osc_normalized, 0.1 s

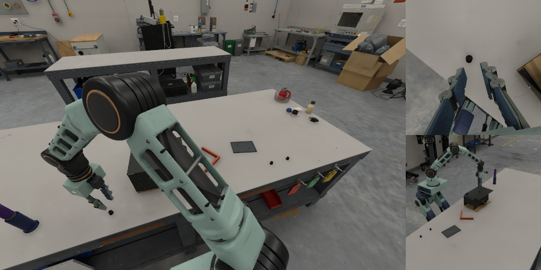R 404 385 93, -1 -1 -100, 86 -51 -1, 29. Base. Camera 0 108 691, 72 -25 -65, -32 -95 0

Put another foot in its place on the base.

[-0.003, 0.018, -0.051, -0.001, -0.007, -0.001, 0.57, 0.000, 0.000, 0.000]
